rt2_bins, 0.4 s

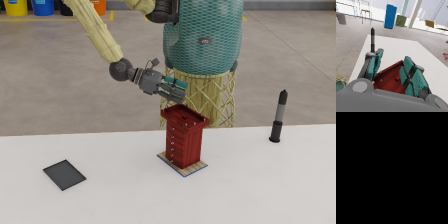R 631 -97 278, 7 95 -30, 99 -10 -7, 54. Base. Camera 1823 -93 854, -87 -4 -49, -6 100 3

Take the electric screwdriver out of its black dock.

0 113 173 131 90 132 87 133 128 128 128
